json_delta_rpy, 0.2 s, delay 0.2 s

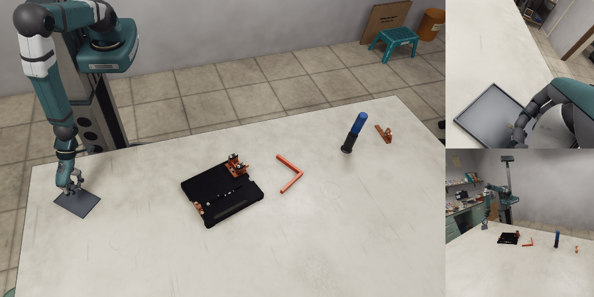R -31 -489 41, 17 0 -98, -44 -89 -8, 0, tips 18 38 106, 19 52 107, 6 45 63. Base. Camera 489 -1148 1047, 2 65 -76, 100 -2 0

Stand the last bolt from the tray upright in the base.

{"arm": {"position": {"x": 28.4, "y": -14.3, "z": 2.5}, "rotation": {"roll": -0.5, "pitch": 0.0, "yaw": 3.1}}}
